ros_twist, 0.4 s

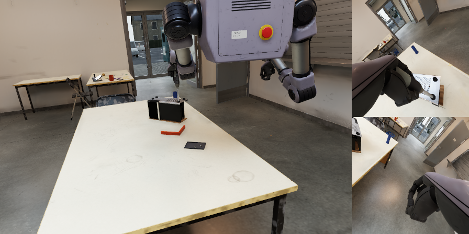R 482 -330 312, 0 0 -100, 100 0 0, 0, tips 16 41 108, 21 51 108, 5 44 69, -11 41 61, -27 38 56. L 726 196 313, 4 1 -100, -99 -11 -4, 24, tips 15 -21 124, 22 -62 125, 5 -58 125, -12 -43 56, -28 -40 51. Base. Camera -836 296 591, 94 -5 -33, -7 -99 -7

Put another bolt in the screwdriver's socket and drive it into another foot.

right_twist: {linear: {x: 0.000, y: 0.000, z: 0.000}, angular: {x: 0.00, y: 0.00, z: 0.00}}
right_gripper: {position: 0.000}
right_thumb: {thumb_x: 0.000, thumb_y: 0.000, thumb_z: 0.000}
right_index: {index_x: 0.000, index_y: 0.000, index_z: 0.000}
right_middle: {middle_x: 0.000, middle_y: 0.000, middle_z: 0.000}
right_ring: {ring_x: 0.000, ring_y: 0.000, ring_z: 0.000}
right_little: {little_x: 0.000, little_y: 0.000, little_z: 0.000}
left_twist: {linear: {x: 0.000, y: 0.000, z: 0.000}, angular: {x: 0.00, y: 0.00, z: 0.00}}
left_gripper: {position: 0.010}
left_thumb: {thumb_x: 0.000, thumb_y: 0.000, thumb_z: 0.000}
left_index: {index_x: 0.000, index_y: 0.000, index_z: 0.000}
left_middle: {middle_x: 0.000, middle_y: 0.000, middle_z: 0.000}
left_ring: {ring_x: 0.000, ring_y: 0.000, ring_z: 0.000}
left_little: {little_x: 0.000, little_y: 0.000, little_z: 0.000}
cmd_vel: {linear: {x: 0.000, y: 0.000}, angular: {z: 0.000}}
